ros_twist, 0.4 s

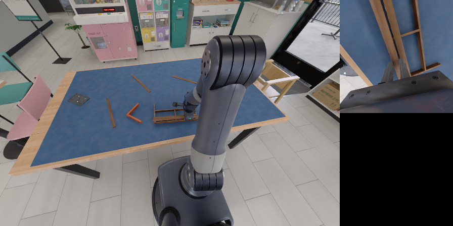R 423 -58 57, 20 -2 -98, 97 -10 20, 18. Base. Camera 13 138 687, 59 -12 -80, -20 -98 0

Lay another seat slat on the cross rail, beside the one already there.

twist: {linear: {x: 0.002, y: -0.010, z: -0.039}, angular: {x: 0.00, y: 0.00, z: 0.00}}
gripper: {position: 0.014}
cmd_vel: {linear: {x: 0.000, y: 0.000}, angular: {z: 0.000}}
